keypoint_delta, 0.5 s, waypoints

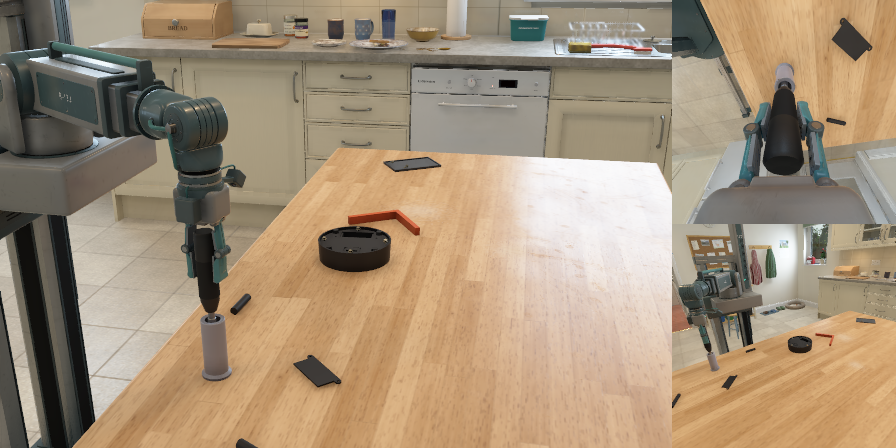R -205 488 1099, 0 100 0, 91 0 -41, 33. Base. Camera 674, -1 36 93, 100 2 0

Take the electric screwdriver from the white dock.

R502439501529499486470499512 B500500500
